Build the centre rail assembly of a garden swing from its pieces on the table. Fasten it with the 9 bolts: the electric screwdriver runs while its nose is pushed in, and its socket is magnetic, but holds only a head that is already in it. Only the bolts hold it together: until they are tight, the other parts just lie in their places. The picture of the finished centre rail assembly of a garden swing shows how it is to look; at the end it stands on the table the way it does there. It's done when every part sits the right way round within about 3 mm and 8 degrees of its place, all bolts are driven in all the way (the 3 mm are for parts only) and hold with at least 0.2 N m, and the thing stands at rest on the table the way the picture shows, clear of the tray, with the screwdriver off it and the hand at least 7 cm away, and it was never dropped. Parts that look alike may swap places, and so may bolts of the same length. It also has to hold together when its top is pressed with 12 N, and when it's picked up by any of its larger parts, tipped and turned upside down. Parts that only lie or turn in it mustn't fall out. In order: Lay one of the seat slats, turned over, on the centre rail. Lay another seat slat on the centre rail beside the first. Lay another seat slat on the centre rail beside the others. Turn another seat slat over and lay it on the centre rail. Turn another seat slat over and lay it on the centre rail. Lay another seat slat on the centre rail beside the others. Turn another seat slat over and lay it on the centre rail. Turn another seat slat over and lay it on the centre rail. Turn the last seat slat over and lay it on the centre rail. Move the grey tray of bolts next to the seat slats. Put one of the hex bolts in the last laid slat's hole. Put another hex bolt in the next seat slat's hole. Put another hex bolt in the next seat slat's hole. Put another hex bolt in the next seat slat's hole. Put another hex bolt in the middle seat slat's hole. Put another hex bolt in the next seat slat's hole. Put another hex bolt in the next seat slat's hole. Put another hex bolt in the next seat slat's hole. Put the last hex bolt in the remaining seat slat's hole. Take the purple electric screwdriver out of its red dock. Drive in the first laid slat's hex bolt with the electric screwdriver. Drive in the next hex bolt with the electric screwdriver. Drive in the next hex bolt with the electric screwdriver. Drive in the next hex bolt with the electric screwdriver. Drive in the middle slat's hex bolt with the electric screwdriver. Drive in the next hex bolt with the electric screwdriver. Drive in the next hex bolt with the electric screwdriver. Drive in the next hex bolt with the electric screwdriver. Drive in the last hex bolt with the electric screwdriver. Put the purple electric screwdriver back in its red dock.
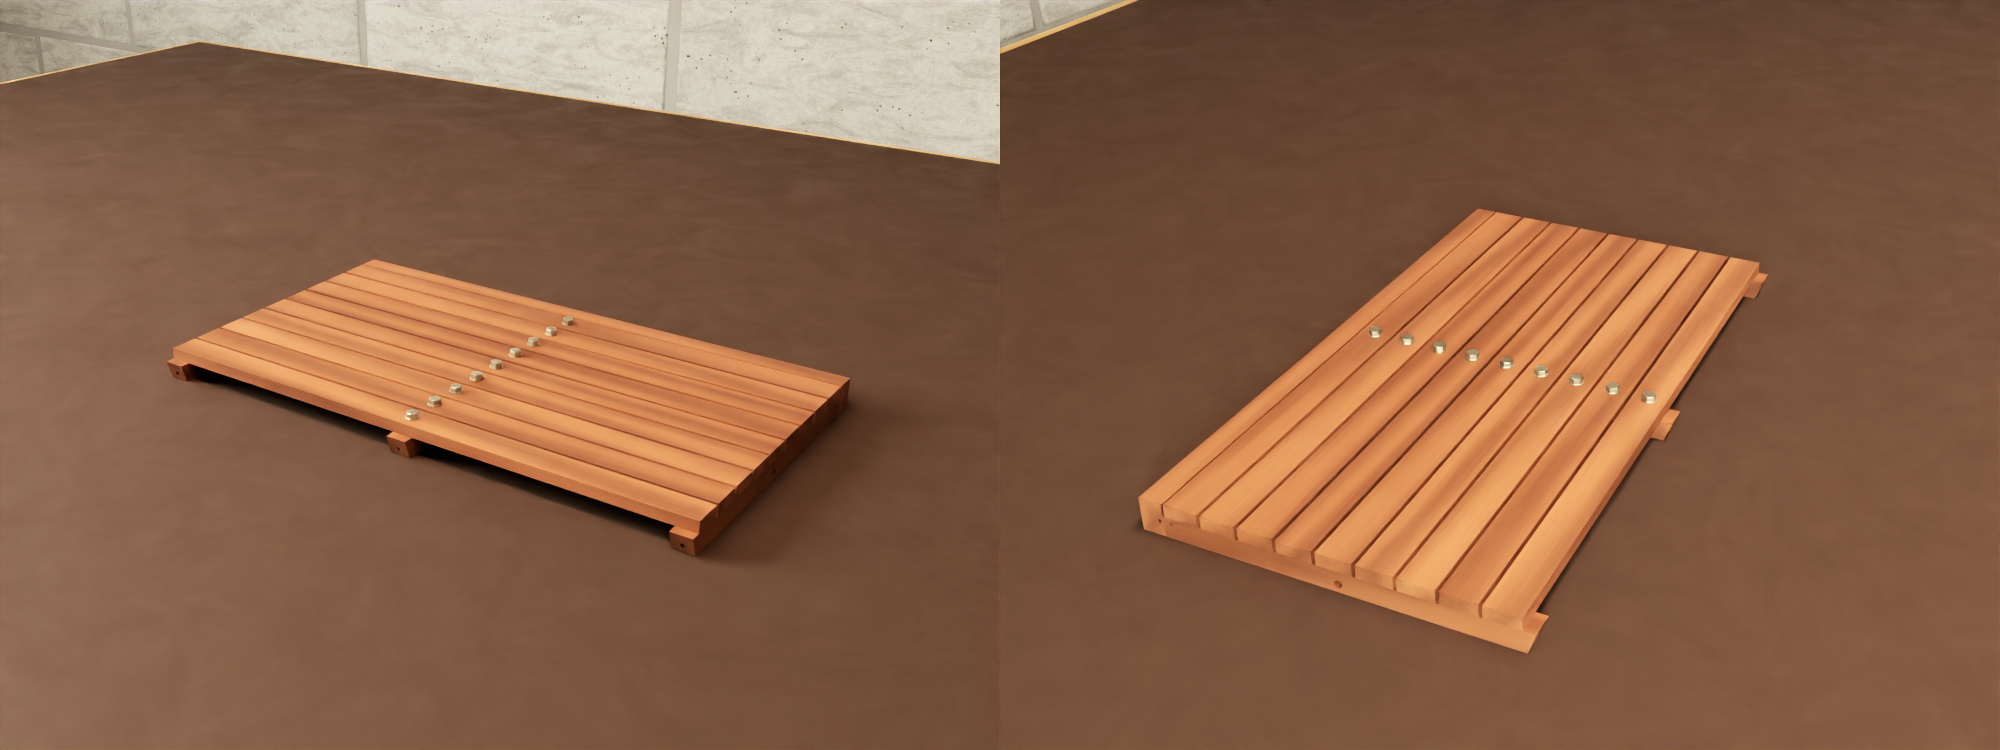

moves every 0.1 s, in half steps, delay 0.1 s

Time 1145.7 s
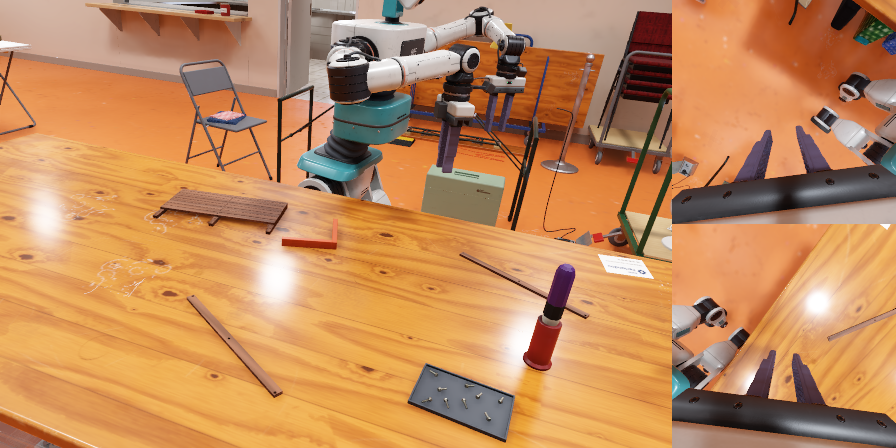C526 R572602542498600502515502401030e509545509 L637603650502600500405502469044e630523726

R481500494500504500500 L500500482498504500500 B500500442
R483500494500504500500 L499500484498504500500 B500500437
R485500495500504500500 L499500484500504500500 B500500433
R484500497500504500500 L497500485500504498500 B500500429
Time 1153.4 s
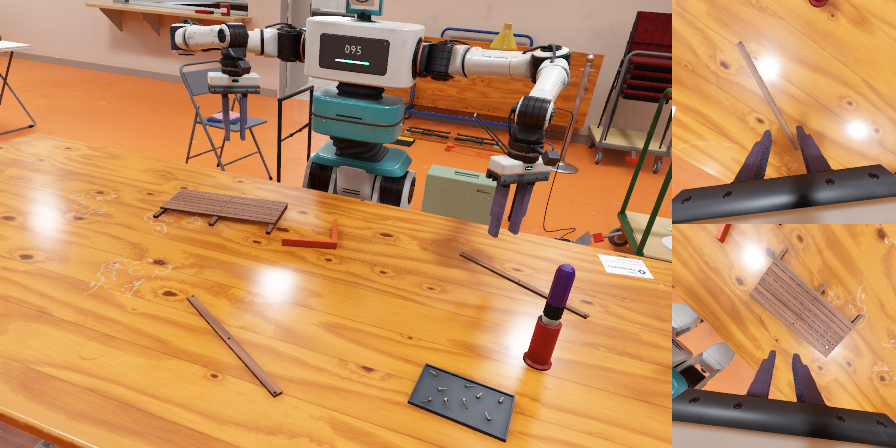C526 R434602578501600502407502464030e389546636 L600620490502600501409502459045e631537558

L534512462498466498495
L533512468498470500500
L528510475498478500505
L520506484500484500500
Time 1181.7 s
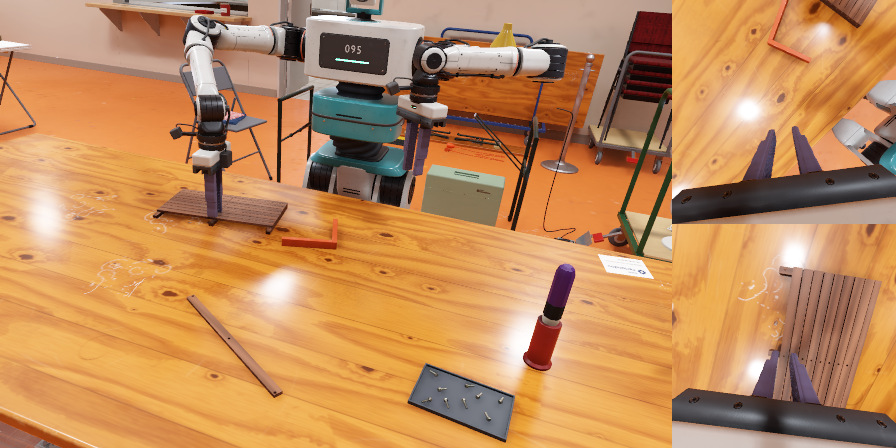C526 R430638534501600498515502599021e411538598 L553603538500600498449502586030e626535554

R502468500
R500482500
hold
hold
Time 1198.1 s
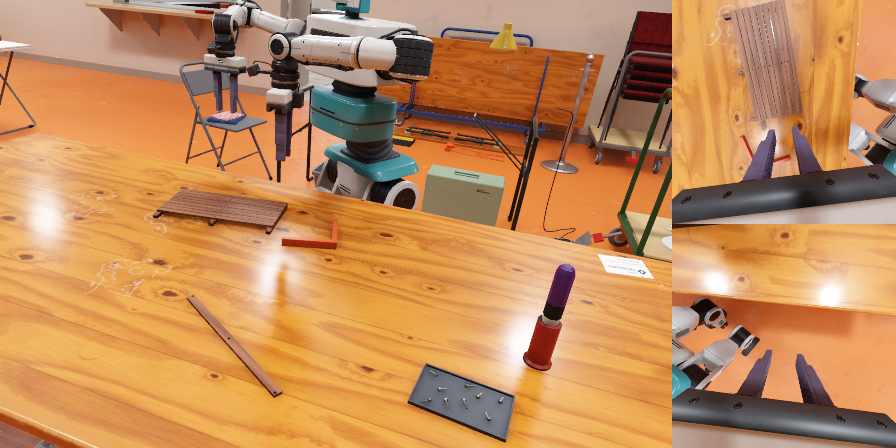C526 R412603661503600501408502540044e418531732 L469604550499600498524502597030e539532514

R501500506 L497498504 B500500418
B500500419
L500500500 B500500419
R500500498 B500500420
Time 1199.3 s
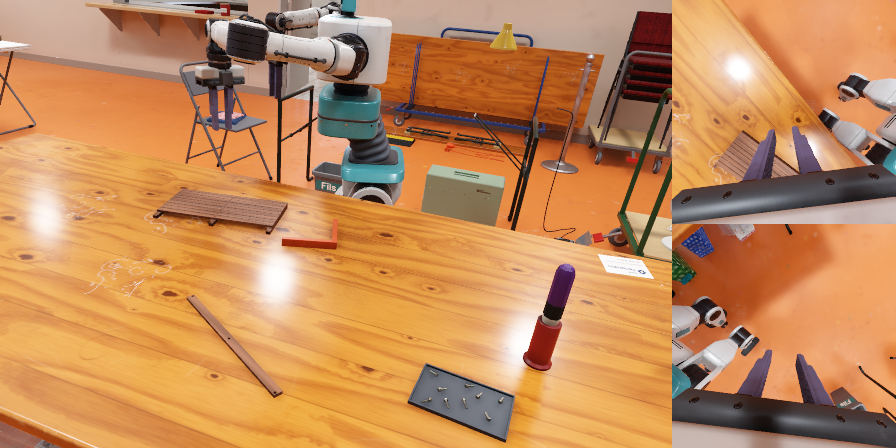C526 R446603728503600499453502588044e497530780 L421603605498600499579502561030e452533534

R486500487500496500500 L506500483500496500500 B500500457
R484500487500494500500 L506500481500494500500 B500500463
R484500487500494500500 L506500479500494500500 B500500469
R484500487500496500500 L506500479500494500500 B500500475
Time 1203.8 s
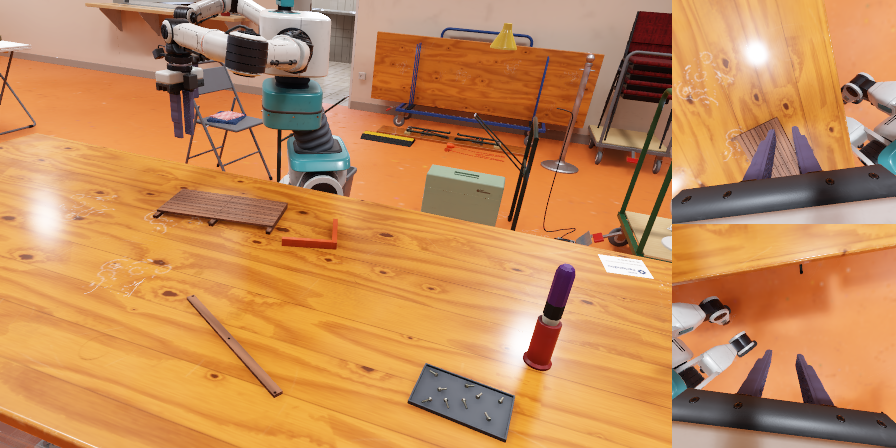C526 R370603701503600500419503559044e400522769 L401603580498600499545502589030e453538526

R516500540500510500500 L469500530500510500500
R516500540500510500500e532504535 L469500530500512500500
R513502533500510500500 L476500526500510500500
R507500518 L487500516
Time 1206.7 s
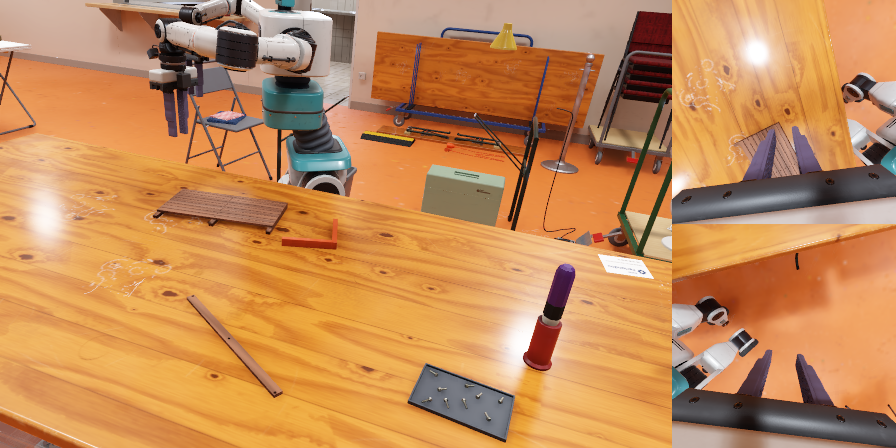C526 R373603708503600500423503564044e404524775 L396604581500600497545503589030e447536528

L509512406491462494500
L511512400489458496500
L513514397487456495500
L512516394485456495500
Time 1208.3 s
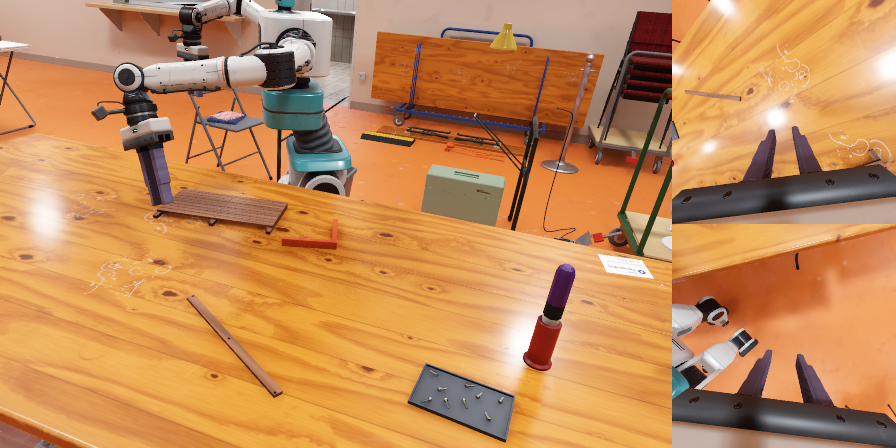C526 R373603708503600500423503564044e404524775 L412618492528591468424541550030e469544523

L529514412472454508500
L532514415471454510500
L537514418471456512500
L542514425469456512500
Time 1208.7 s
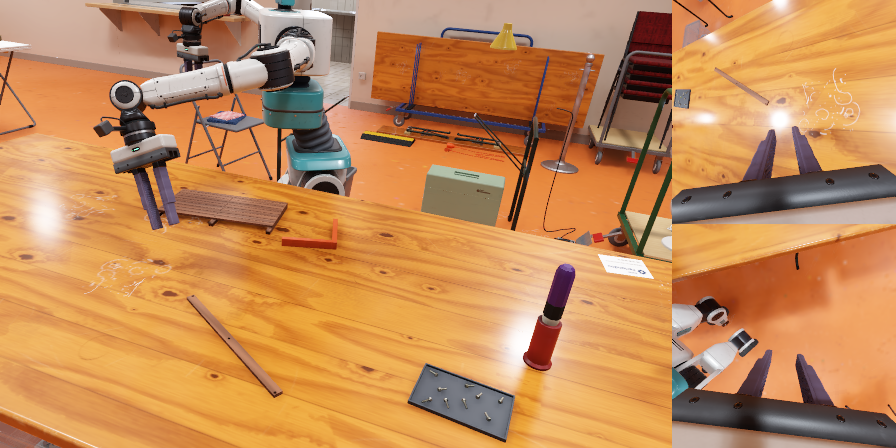C526 R373603708503600500423503564044e404523775 L419620475534586462411542515030e467544523

L545514430469456512500
L547516432469458514500
L550516435466460515500
L551516433466460515500
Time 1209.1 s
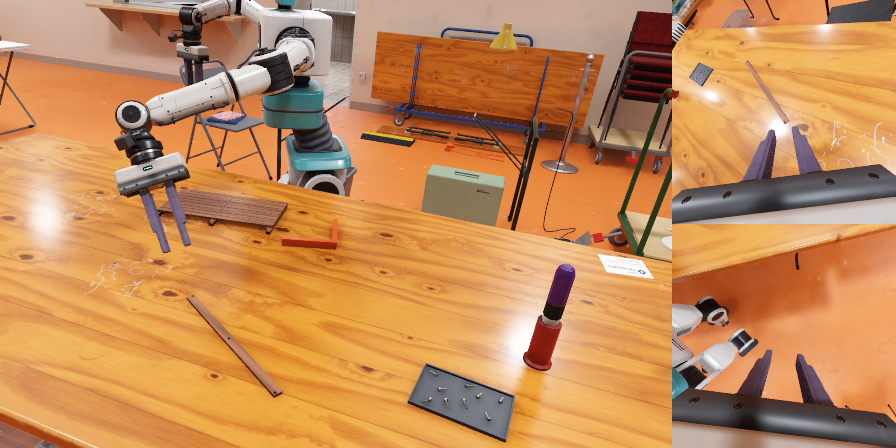C526 R373603708503600500423503564044e404523775 L431624456541579454409530470030e467546523

L548514434468462516500
L542512443470468514500
L536510452475474513500
L525508466481480510500
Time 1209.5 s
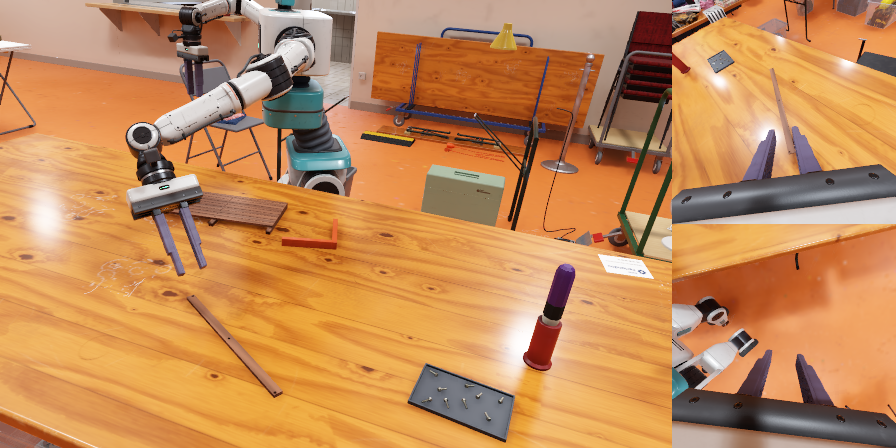C526 R373603708503600500423503564044e404523775 L441627442546572449420510441030e466549524

L514506480489488506500
L506502493493496503500
L502500498
hold
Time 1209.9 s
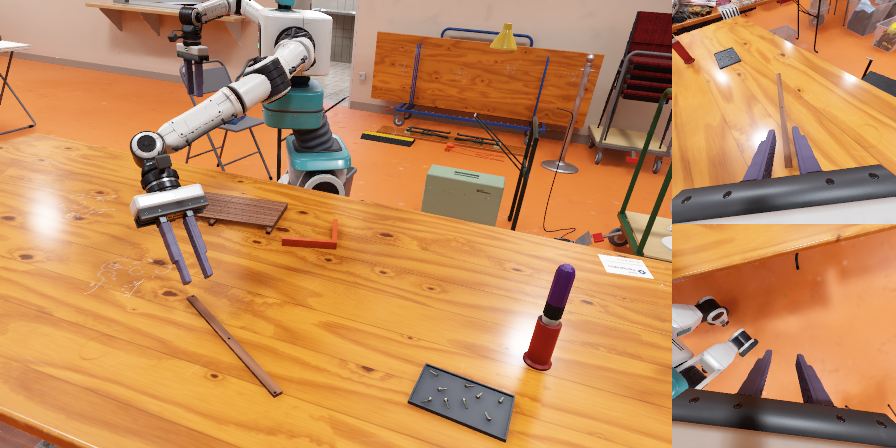C526 R373603708503600500423503564044e404523775 L444628438547570447424501434030e464551524

hold
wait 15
L500510500
L500532500
L500550500
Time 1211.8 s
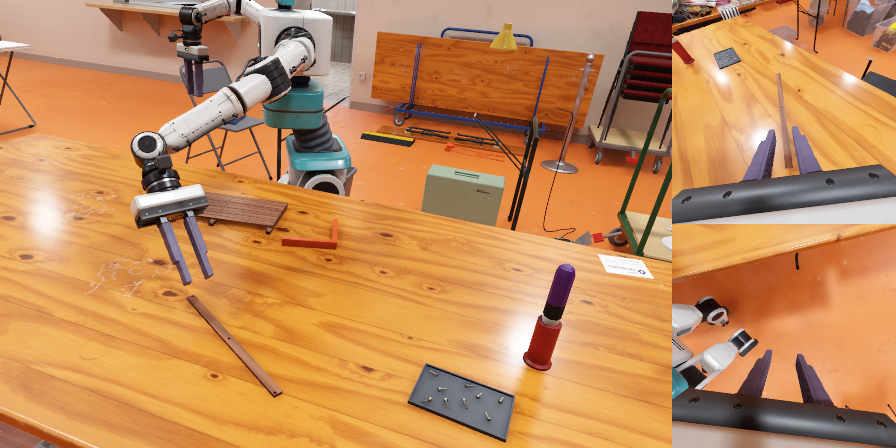C526 R373603708503600500423503564044e404523775 L444629438547570447424502435030e464551524

L502556500
L502550500
L500532500
L498516500
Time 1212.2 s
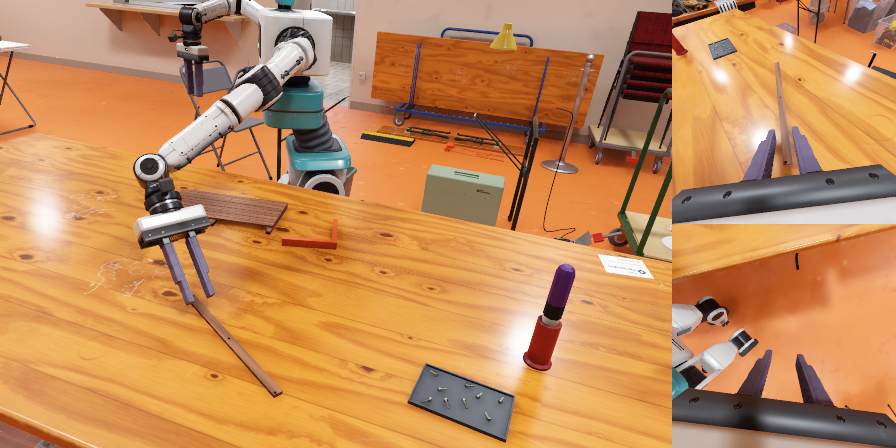C526 R373603708503600500423503564044e404523775 L445640438548570447424502435030e459556526

L500508500
L500508500
L500506498
L500504500
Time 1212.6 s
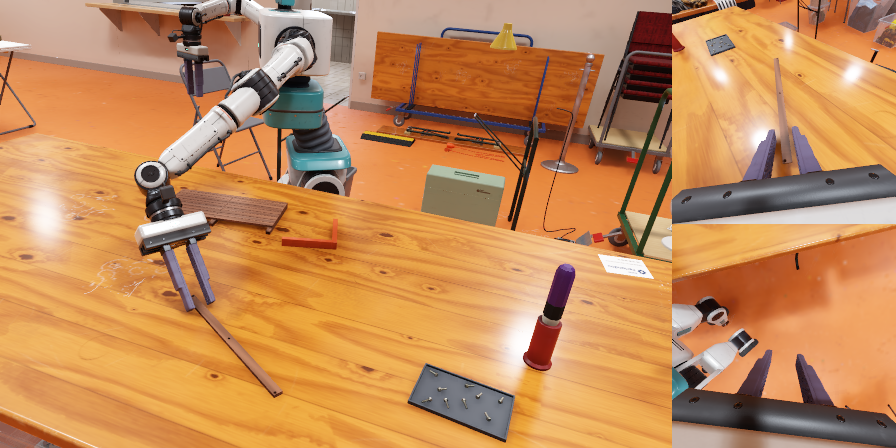C526 R373603708503600500423503564044e404523775 L445643438547570447424502435030e458558526

hold
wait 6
L500502498
L500500498502500500470
hold
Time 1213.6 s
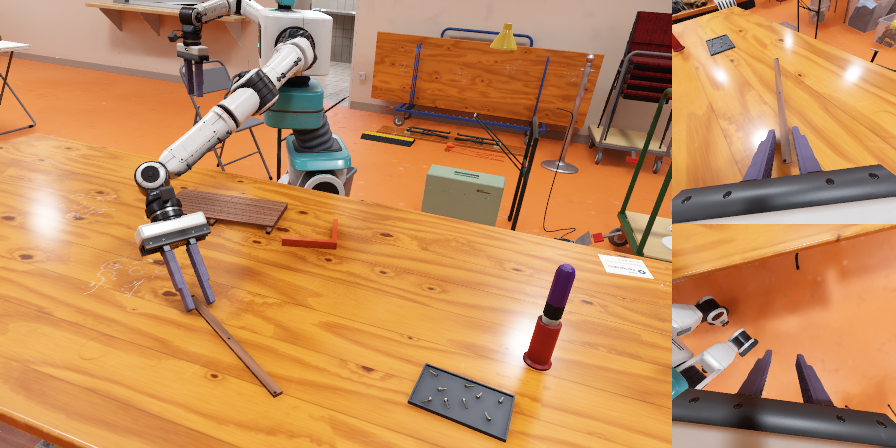C526 R373603708503600500423503564044e404523775 L445643438548570447424502435030e457558526

hold
hold
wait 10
L500498500
L498490502
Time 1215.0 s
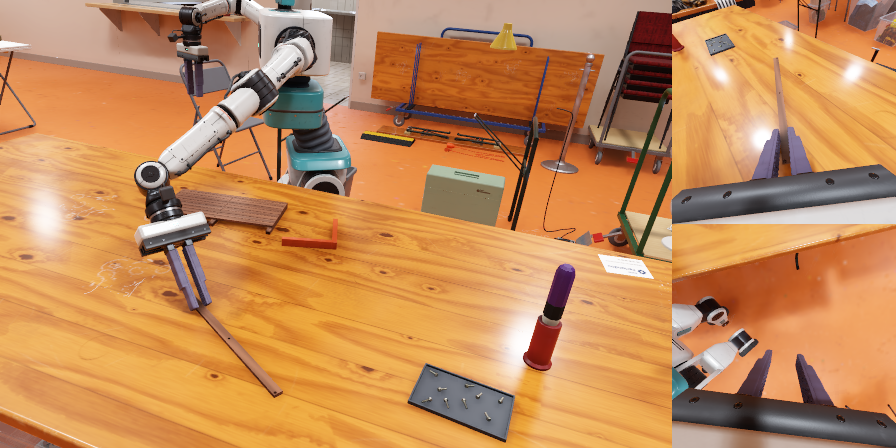C526 R373603708503600500423503564044e404523775 L445643438547571447424502435015e457558526

L495478505
L487470516
L476470526
L461480539
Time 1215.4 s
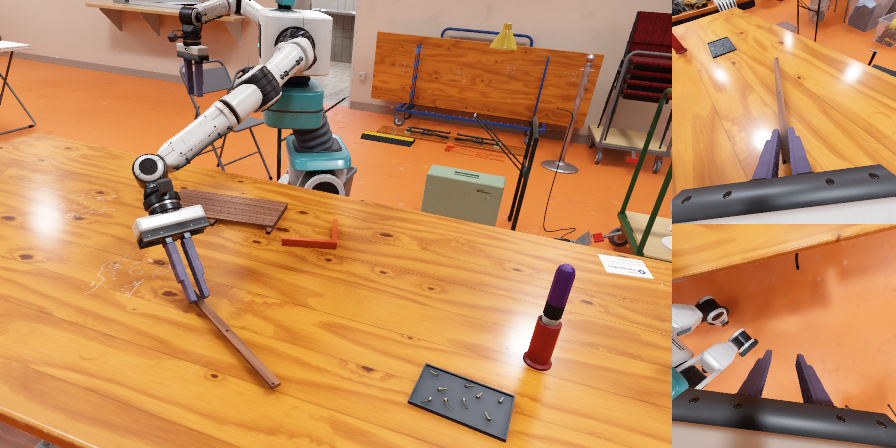C526 R373603708503600500423503564044e404523775 L443638440547571447424502435015e460555525

L451492551
L443498558
L441500559
L440500561
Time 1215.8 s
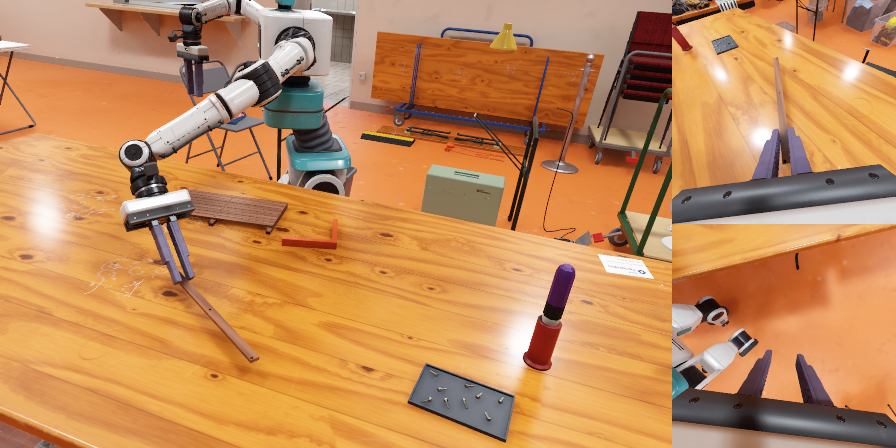C526 R373603708503600500423503564044e404523775 L433636450547570447424502435015e459553525

L440502561
L442502562
L442500562
L442498562e458498516
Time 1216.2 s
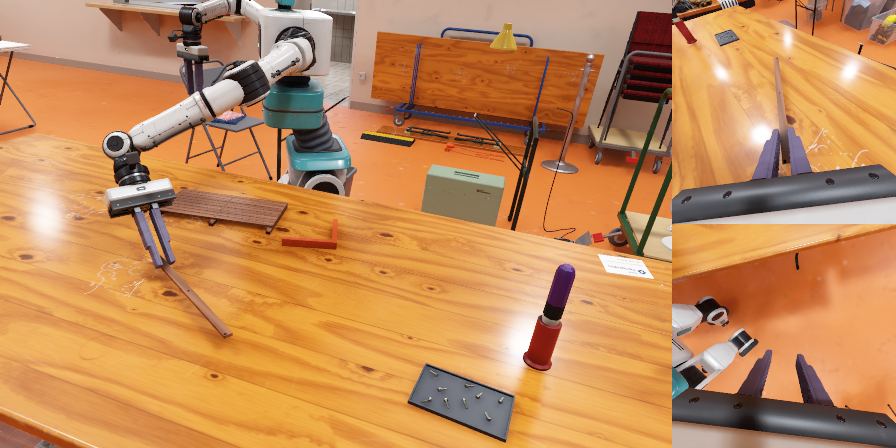C526 R373603708503600500423502564044e404523775 L419636464547570447424502435015e452554527

L442500564
L442500564500500500500
L443500560
L441500559
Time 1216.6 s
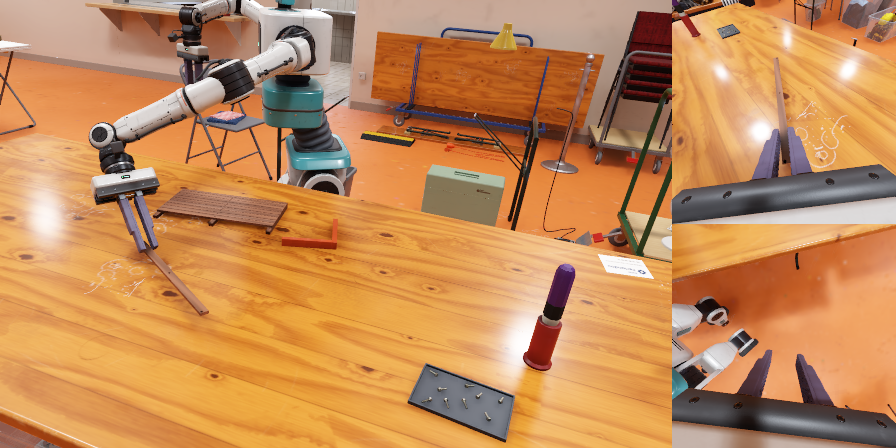C526 R373603708503600500423503564044e404523775 L406636478547570447424502435015e442555531

L440502563
L442504562
L447504556
L458508544
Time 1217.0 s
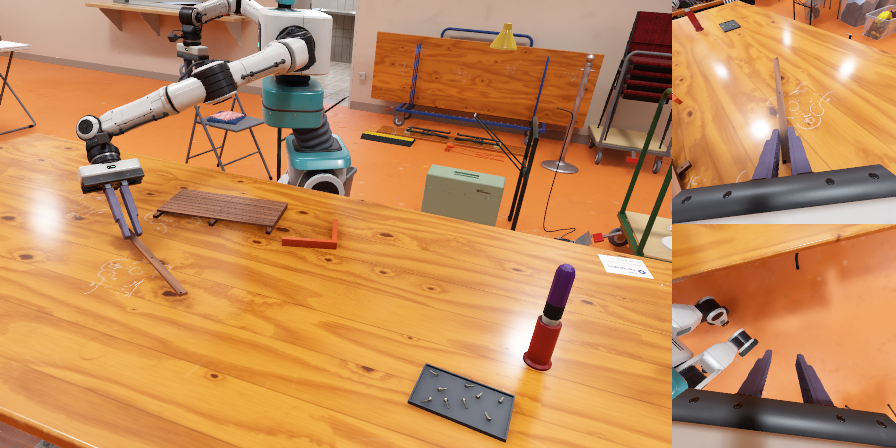C526 R373603708503600500423502564044e404523775 L393636491547570447424502435015e431557538

L472516529
L485522515
L492526507
L495522503
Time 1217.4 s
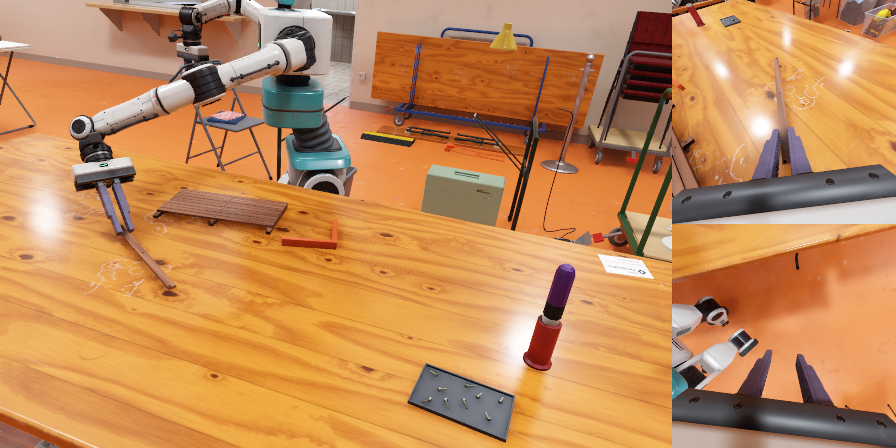C526 R373603708503600500423502564044e404523775 L386639498548570447424502434015e424560544

L498512502500500500515
L500506502
hold
hold
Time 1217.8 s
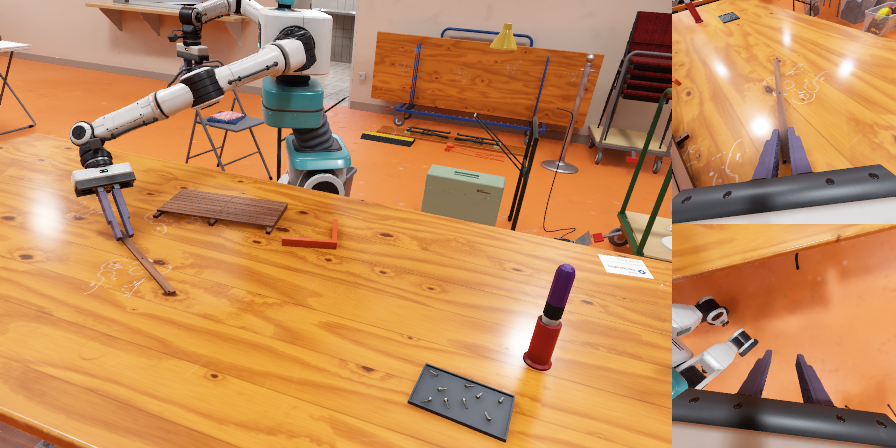C526 R373603708503600500423503564044e404523775 L385642499548570447424502434015e423562546

hold
hold
hold
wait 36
L500488498502500502500
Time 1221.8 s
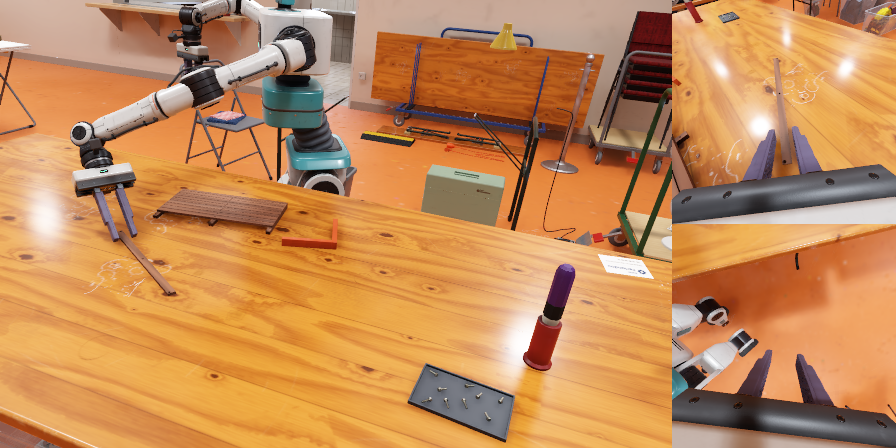C526 R373603708503600500423503564044e404523775 L385642499548570447424502435030e423562546

L503474495504500503505
L508468489507500506500
L515468485514500511503
L521472478519500516500
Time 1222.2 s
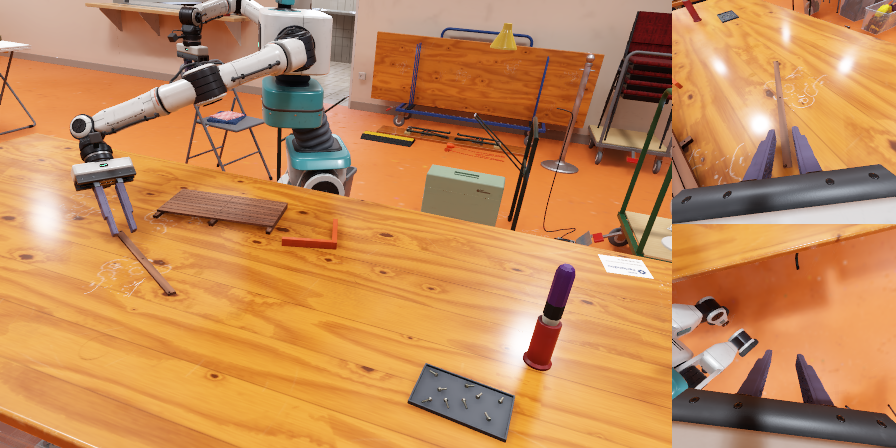C526 R373603708503600500423503564044e404523775 L386638498545573449424502435030e426558542

L522476472525500519500
L525482468528500522500
L527482469528500522504
L527482469526500522500
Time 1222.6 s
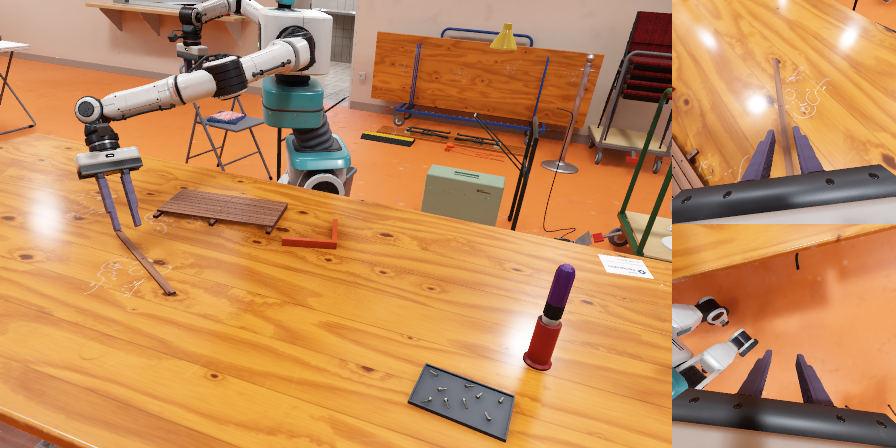C526 R373603708503600500423503564044e404523775 L391633492533587463424502435033e442552531

L525482468526498522505
L525480468528498522500
L525478468528500524500
L524480472524500521500
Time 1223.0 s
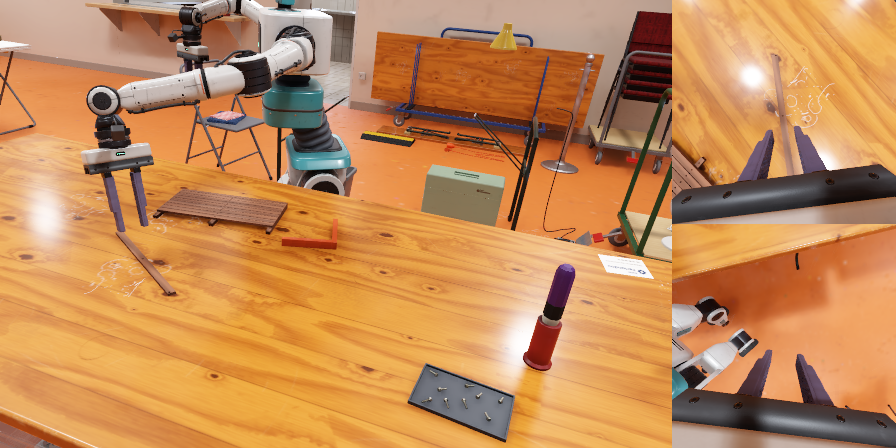C526 R373603708503600500423503564044e404523775 L397628486518597483424502435038e456549525

L521482478521500517500
L515488485516500513500
L511492488511500508505
L506496493
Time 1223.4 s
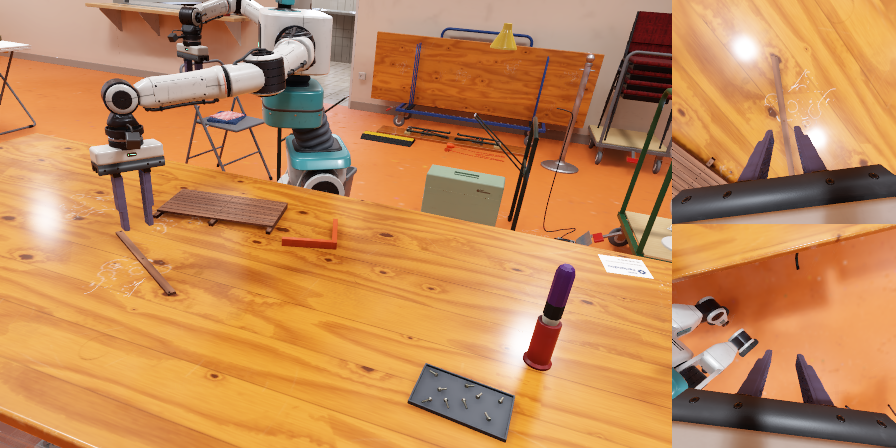C526 R373603708503600500423503564044e404523775 L401624481504600499423502436038e464547524

hold
L500500500500500500500
L500500500500500500505
L500500500500500500497
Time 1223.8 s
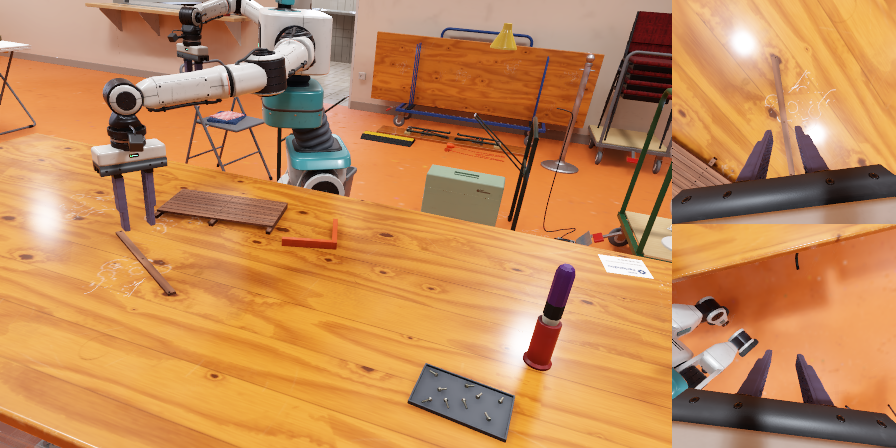C526 R373603708503600500423503564044e404523775 L402624480502600501423502436043e464547524

hold
hold
L500500500500500500507
hold
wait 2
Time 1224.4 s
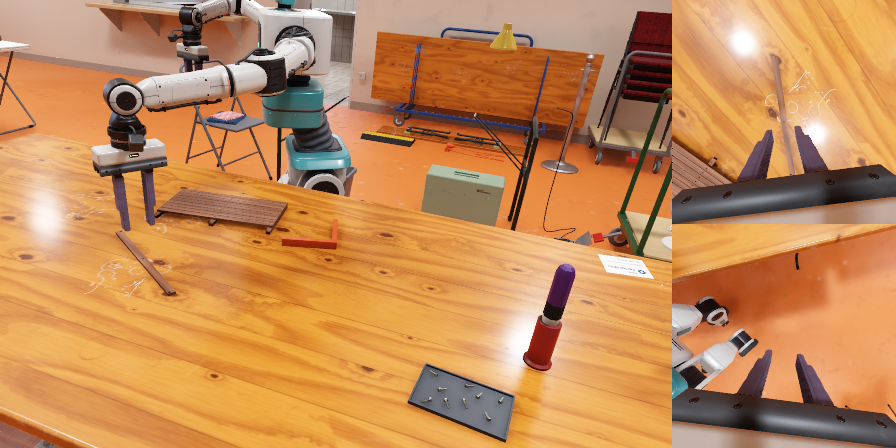C526 R373603708503600500423503564044e404523775 L402624480502600501423502436040e464547524

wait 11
L502512498500500500495
L502536498
L500558498500500500488
L500570498
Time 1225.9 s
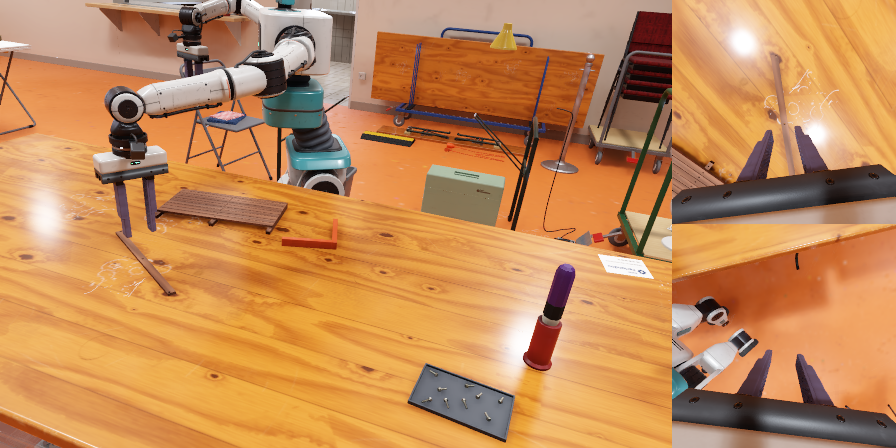C526 R373603708503600500423503564044e404523775 L402629480502600501423502436039e463548524

L500566500500500500496
L500552502
L500536500
L498522500
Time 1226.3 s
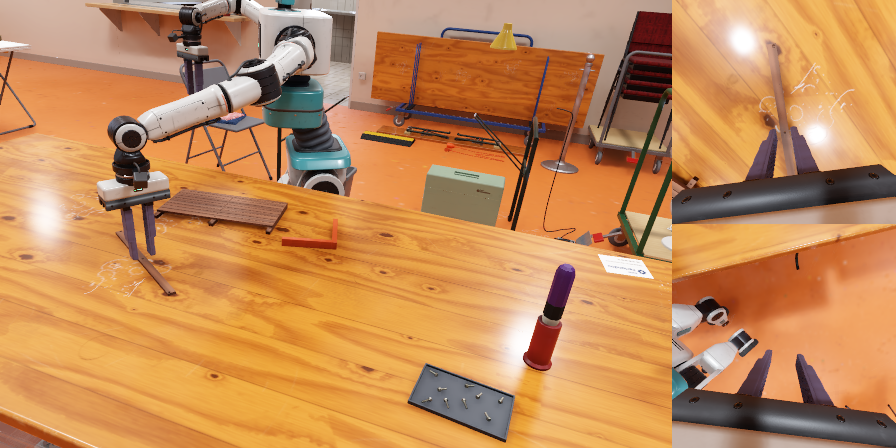C526 R373603708503600500423503564044e404523775 L402642480502600501423503436026e460553525

L498512500
L500508500
L500506500
L500506500
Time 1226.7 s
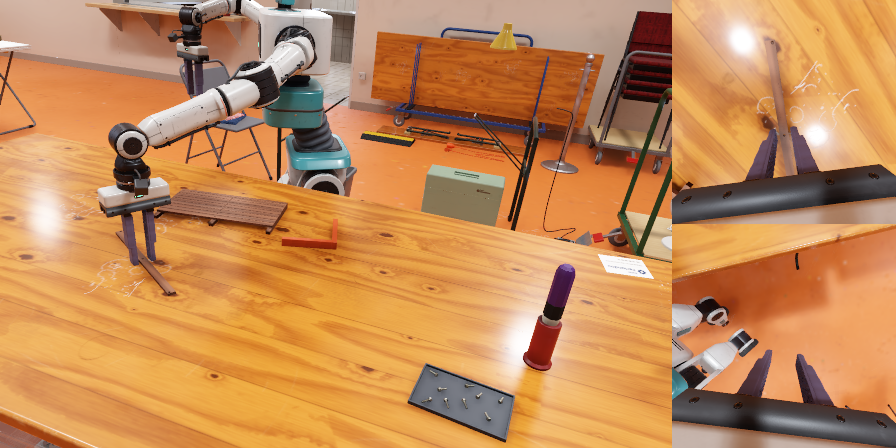C526 R373603708503600500423503564044e404523775 L402645480502600501423502436025e459554525

hold
L500506500500500500500
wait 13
L500502500
L500498500
hold
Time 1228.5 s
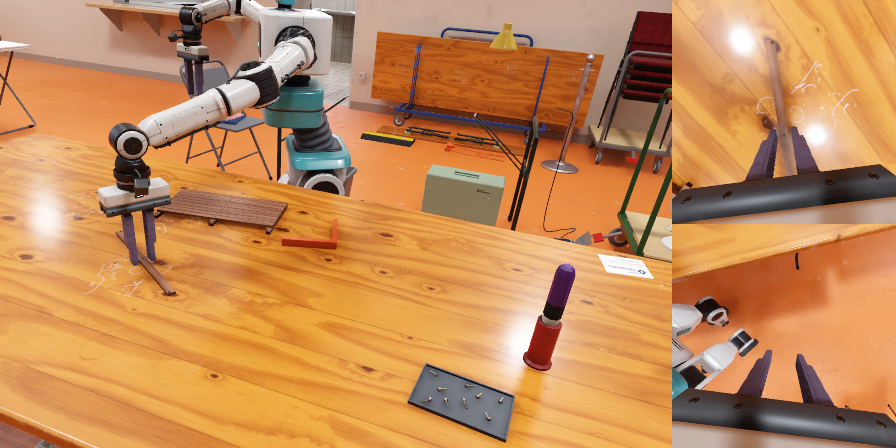C526 R373603708503600500423503564044e404523775 L402645480502600501423502436026e459554525

L500496500
hold
L500498500
L500498500500500500474
hold
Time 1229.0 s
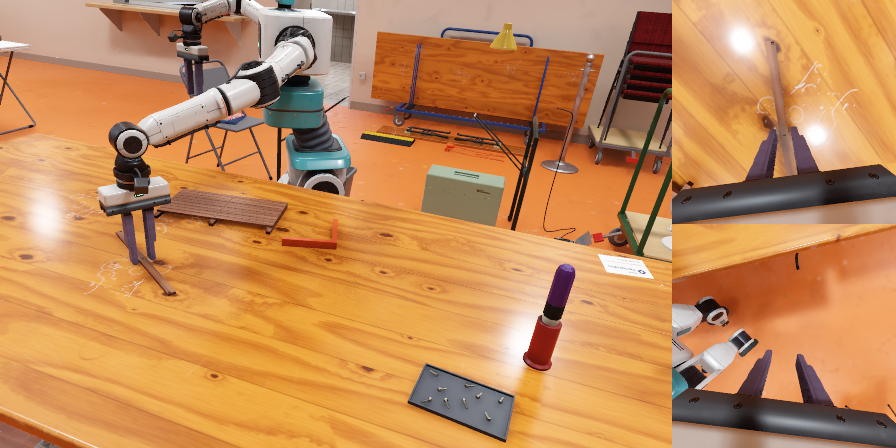C526 R373603708503600500423503564044e404523775 L402644480502600501423502436026e459554525

L500500500
hold
hold
hold
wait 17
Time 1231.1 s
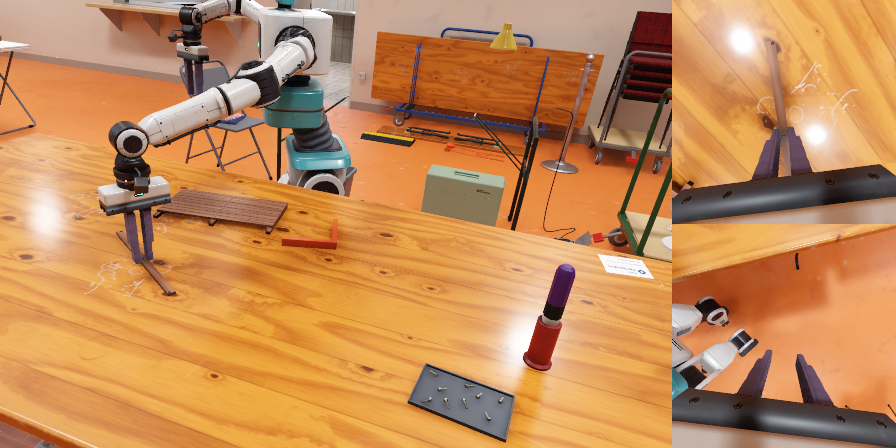C526 R373603708503600500423503564044e404523775 L402644480502600501423502436015e459554525

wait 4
R501500496496502499500 L500494500
R500500488490504498500 L500478500
R500500480482508496503 L500458502
R502500472475512495500 L496446509504504501500
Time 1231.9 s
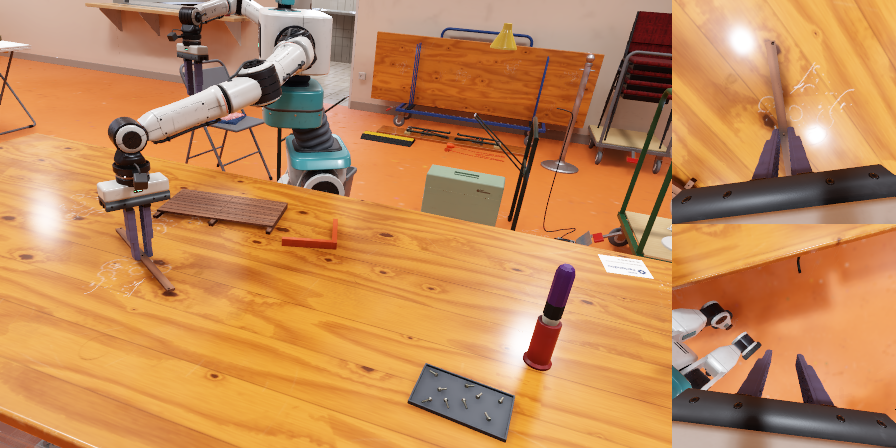C526 R373603706504600495425507565044e404524776 L402641480502600501423502436015e460553525

R501500467469514493496 L487444524508510502500
R499500463467514493500 L476446538512518502500
R500500461467514491494 L464448554518524504500
R502500462468514489500 L455454568523530507500e474488505
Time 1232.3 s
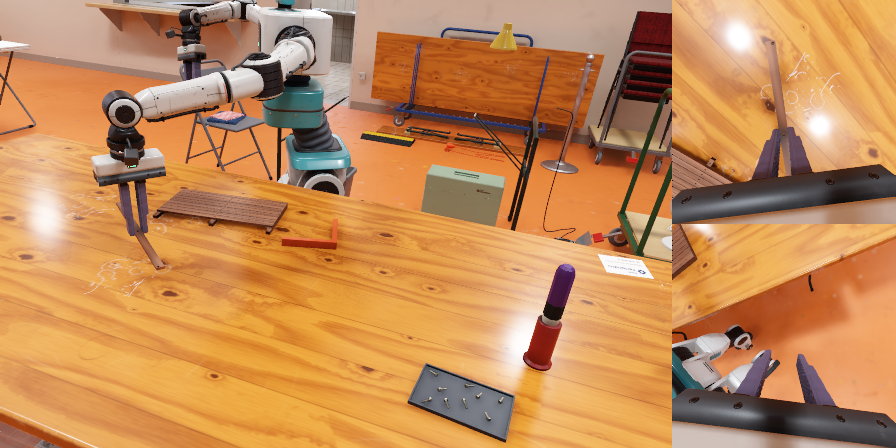C526 R373603699508595471433527569047e409529781 L398628486500600508417504444015e462550524

R502498462468514489494 L451458578525534509500
R503498464468514489500 L452458582524534511500
R503498464468514487500 L452458582526534512500
R503496464466512485500 L450456582526534514500
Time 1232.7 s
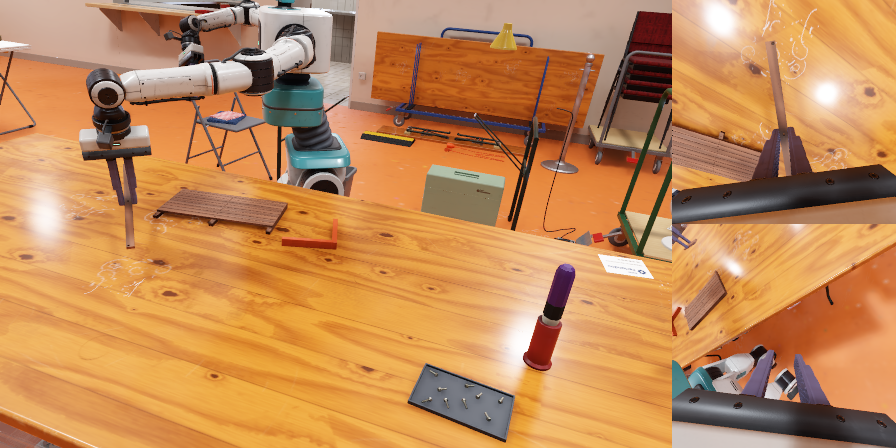C526 R374603691512586451442546567037e412533784 L389620502498597523407506465015e457548525

R501496465466512485497 L450458582525532515500
R499496465468512485507 L454460582525530517500
R501494465468510485500 L460462584525530519500
R501494465468510485500 L468468587524530521500
